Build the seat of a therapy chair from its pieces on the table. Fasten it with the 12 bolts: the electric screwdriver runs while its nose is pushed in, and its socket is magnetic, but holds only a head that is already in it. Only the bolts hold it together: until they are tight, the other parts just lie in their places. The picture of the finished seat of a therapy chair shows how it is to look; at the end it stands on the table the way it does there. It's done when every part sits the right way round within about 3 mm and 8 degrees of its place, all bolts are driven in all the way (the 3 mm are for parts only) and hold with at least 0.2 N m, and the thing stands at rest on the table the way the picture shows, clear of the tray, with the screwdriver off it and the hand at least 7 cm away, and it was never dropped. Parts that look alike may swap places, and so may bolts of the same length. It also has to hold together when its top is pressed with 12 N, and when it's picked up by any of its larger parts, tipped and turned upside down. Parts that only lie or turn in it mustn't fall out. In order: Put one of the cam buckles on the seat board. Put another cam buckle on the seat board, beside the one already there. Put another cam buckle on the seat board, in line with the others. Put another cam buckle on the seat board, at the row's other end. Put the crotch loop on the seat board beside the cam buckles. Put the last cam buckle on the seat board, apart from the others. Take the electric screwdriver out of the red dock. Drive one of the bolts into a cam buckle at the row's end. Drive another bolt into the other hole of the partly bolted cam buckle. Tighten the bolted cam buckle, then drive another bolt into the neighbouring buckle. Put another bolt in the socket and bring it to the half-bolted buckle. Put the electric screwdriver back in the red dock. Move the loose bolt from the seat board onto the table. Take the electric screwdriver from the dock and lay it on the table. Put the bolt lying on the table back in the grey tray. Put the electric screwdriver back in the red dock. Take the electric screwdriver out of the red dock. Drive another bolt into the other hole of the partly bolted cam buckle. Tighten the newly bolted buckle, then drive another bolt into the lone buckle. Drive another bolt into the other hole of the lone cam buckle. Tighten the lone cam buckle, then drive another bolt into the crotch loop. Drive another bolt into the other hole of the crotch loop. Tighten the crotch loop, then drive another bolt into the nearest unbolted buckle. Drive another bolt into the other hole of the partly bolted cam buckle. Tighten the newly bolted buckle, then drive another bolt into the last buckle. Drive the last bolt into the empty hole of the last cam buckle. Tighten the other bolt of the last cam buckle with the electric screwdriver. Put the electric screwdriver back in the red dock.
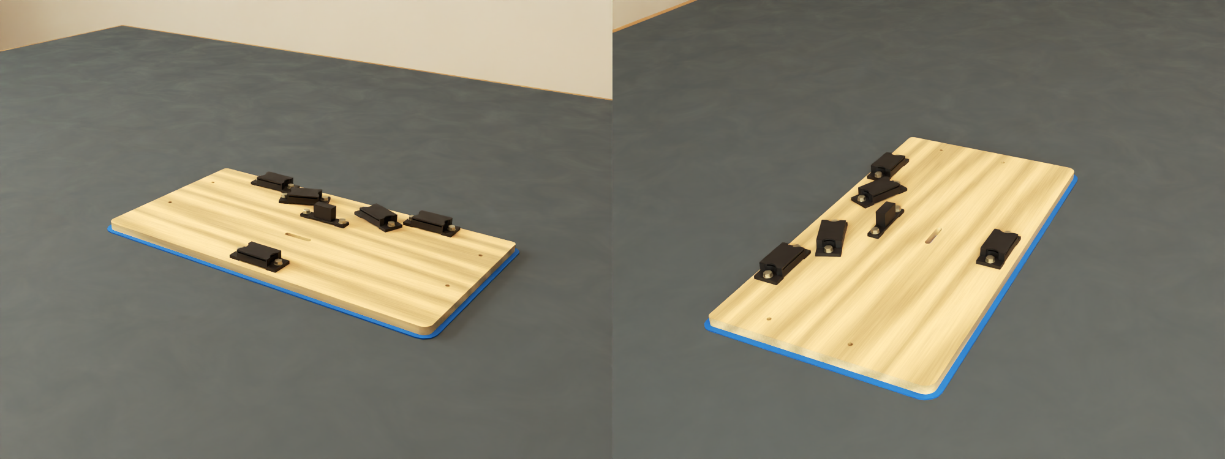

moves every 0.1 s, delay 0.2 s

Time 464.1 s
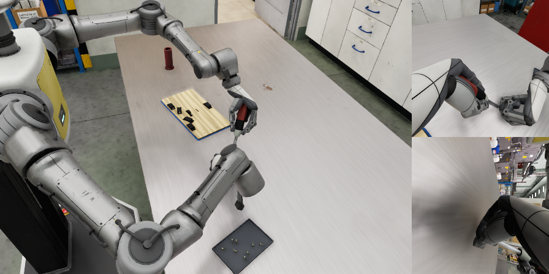C542 R521696425534567566411499546000t519547621i520557623m507548569r489546562e469642321 L529665445474578443404472507019t515469634i520433635m504434633r489454560e449605532

Rt500503499 L504476514t496456479
Rt500503499 L502486509t496456479
Rt500503499 L500493504t496456479
Rt500503499 Lt496456479
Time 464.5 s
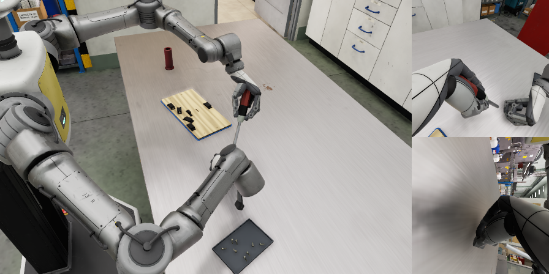C542 R521696425534567566411499546000t519547621i520557623m507548569r489546562e469643320 L531657451473578443404472507019t515469634i520433635m504434633r489454560e448601534

Rt500503499 Lt496456479
Rt500503499 Lt496456479
Rt500503499 Lt496456479
Rt500503499 Lt496456479
Rt500503499 Lt496456479
Rt500503499 Lt496456479
Rt500503499 Lt496456479
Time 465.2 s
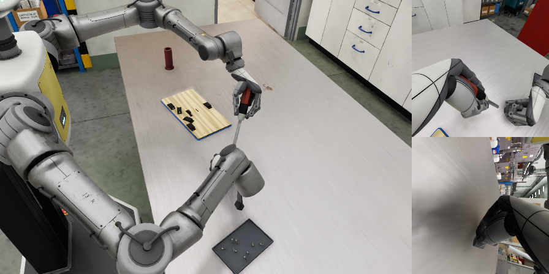C542 R521696425534567566411499546000t519547621i520557623m507548569r489546562e469643320 L531657451473578443404472507019t515469634i520433635m504434633r489454560e448601534

Rt500503499 Lt496456479
Rt500503499 Lt496456479
Rt500503499 Lt496456479
Rt500503499 Lt496456479
Rt500503499 Lt496456479
Rt500503499 Lt496456479
Rt500503499 Lt496456479
Rt500503499 Lt496456479
Rt500503499 Lt496456479
Rt500503499 Lt496456479
Rt500503499 Lt496456479
Rt500503499 Lt496456479
Rt500503499 Lt496456479
Rt500503499 Lt496456479
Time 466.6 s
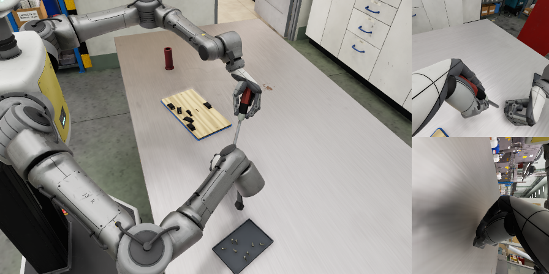C542 R521696425534567566411499546000t519547621i520557623m507548569r489546562e469643320 L531657451473578443404472507019t515469634i520433635m504434633r489454560e448601534

Rt500503499 Lt496456479
Rt500503499 Lt496456479
Rt500503499 Lt496456479
Rt500503499 Lt496456479
Rt500503499 Lt496456479
Rt500503499 Lt496456479
Rt500503499 Lt496456479
Rt500503499 Lt496456479
Rt500503499 Lt496456479
Rt500503499 Lt496456479
Rt500503499 Lt496456479
Rt500503499 Lt496456479
Rt500503499 Lt496456479
Rt500503499 Lt496456479
Rt500503499 Lt496456479
Rt500503499 Lt496456479
Rt500503499 Lt496456479
Rt500503499 Lt496456479
Rt500503499 Lt496456479
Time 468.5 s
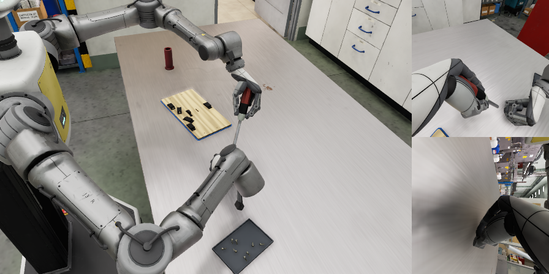C542 R521696425534567566411499546000t519547621i520557623m507548569r489546562e469643320 L531657451473578443404472507019t515469634i520433635m504434633r489454560e448601534

Rt500503499 Lt496456479
Rt500503499 Lt496456479
Rt500503499 Lt496456479
Rt500503499 Lt496456479
Rt500503499 Lt496456479
Rt500503499 Lt496456479
Rt500503499 Lt496456479
Rt500503499 Lt496456479
Rt500503499 Lt496456479
Rt500503499 Lt496456479
Rt500503499 Lt496456479
Rt500503499 Lt496456479
Rt500503499 L498498502t496456479
R499495499499502500500t500503499 L493495506501501499500t496456479
R500490497499504500500t500503499 L487492512503502498500t496456479
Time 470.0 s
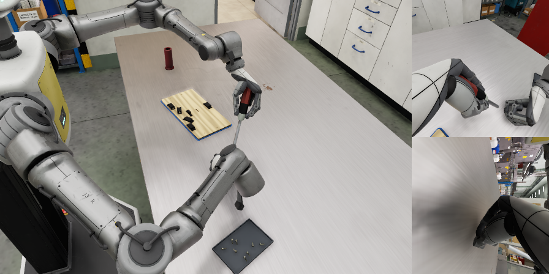C542 R521696425534567566411499546000t519547621i520557623m507548569r489546562e469643320 L531657451473578443404472507019t515469634i520433635m504434633r489454560e448601534

R502484491497510502500t499500500i500498499m500500502r500499502 L476488522506504497500t496456479
R504480484495517504500t499495500i500503500m500497505r500498506e494474484 L467485531509506496500t496456479e480480528
R506479478494523505500t498492501i499506501m499499506r500497507 L463484535510507495500t496456479
R508481474493527506500i499506501r500498507 L463485537510508495500t496456479
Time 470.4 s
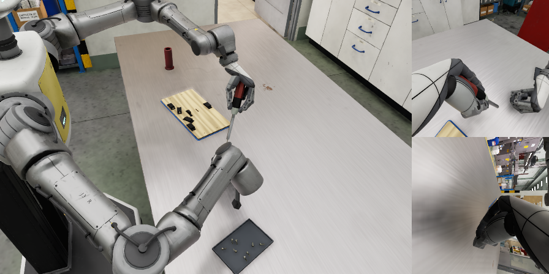C542 R523691420541572557420499559000t519545622i519557623m507547571r489545564e467636315 L522653460474584452403476510019t515469634i520433635m504434633r489454560e441595544

R509484473493528508500i499504500m500500503 L464489538510509495500t496456479e471484528
R510485474494528508500m500500502 L465491538511509495500t496456479
R508487473495528509500t500499500m500500502 L464494537510508495500t496456479
R508487473496529509500m500500502 L463497536510508495500t496456479
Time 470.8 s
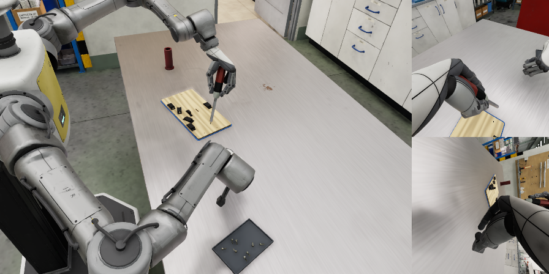C542 R528684407550581529450499587000t518539623i519563624m507546576r489543571e462622307 L507648477477592468403482518019t515469634i520433635m504434633r489454560e427587557

R508490472497529509500m500500502 L462501536510508494500t496456479
R508492471499529509500m500500502 L462505535509508494500t496456479e463496524
R508494470500529510500m500501502 L460508535508507494500t496456479
R507497470500528510500 L459509534508507494500t496456479
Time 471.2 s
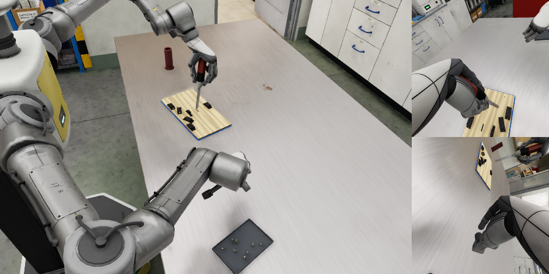C542 R531680393545589505492499600000t518538622i519563624m507546579r489543571e457614302 L491649493484598484404489527019t515469634i520433635m504434633r489454560e411584569

R506499470501528510500 L460511532508507495500t496456479
R505501469502529510500 L464513529507506495500t496456479
R505503468503529509500 L472515522505505496500t496456479
R504505468504528508500 L481515514503504498500t496456479
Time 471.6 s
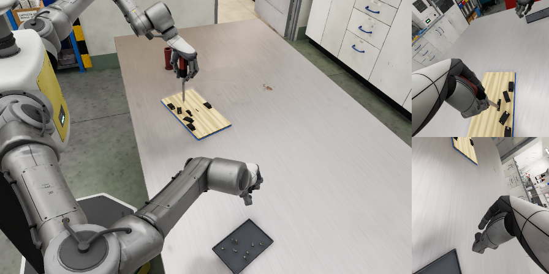C542 R534680379528596490535499594001t518538622i519564624m507547580r489543571e453612299 L475654507493600497406495535019t515469634i520433635m504434633r489454560e391586578

R503507467506528508500 L491513507t496456479
R503509468507528508500 L497509502t496456479
R501511468507529507500 L499504500t496456479
R500512468507529506500 Lt496456479
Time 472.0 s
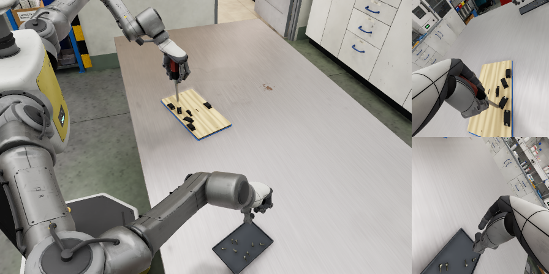C542 R535684365511599491570499571001t518538622i519564624m507547580r489543571e448612295 L470660511495600500408495538019t515469634i520433635m504434633r489454560e386589581

R499514469508528505500e490502494 Lt496456479
R498514471508525504500 Lt496456479e502497499
R498511478506519503500 Lt496456479
R498507485504513501500 Lt496456479
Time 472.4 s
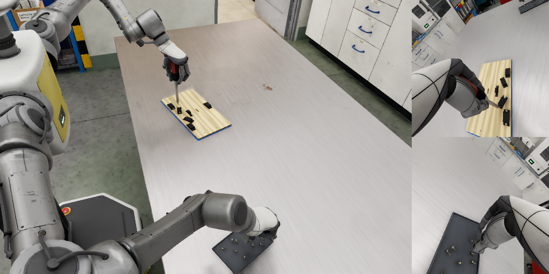C542 R534690352500600501593500536001t518538622i519564624m507547580r489543571e443612292 L470661511495600500408495538019t515469634i520433635m504434633r489454560e386589581

R498504494502507500500 Lt496456479
R499500499500502500500 Lt496456479
Lt496456479
Lt496456479
